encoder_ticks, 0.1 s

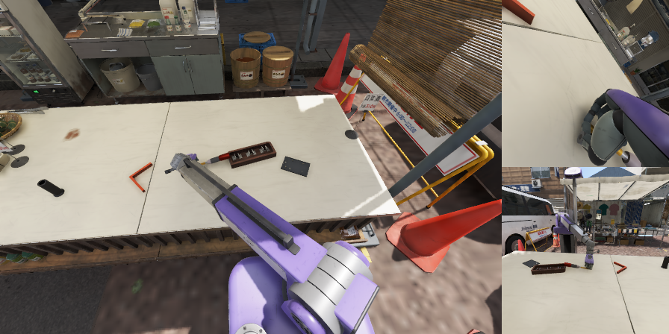R joints -39 72 245 -34 -47 43, 697 436 756, 2 -18 -98, 98 18 -2, 0, tips 18 43 103, 20 54 102, 7 33 75, -8 30 67, -17 31 60. Torso joints 683. Base. Head -5 54. Camera 29 166 1653, 59 -5 -81, -9 -100 0
1603,2867,245,1664,1512,2532,0,18,43,103,20,54,102,7,33,75,-8,30,67,-17,31,60,683,0,0,2048,1991,2662

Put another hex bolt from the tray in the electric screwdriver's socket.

1611,2885,269,1740,1420,2470,0,18,45,102,20,51,101,7,33,75,-9,30,66,-16,31,60,683,0,0,2048,1990,2662
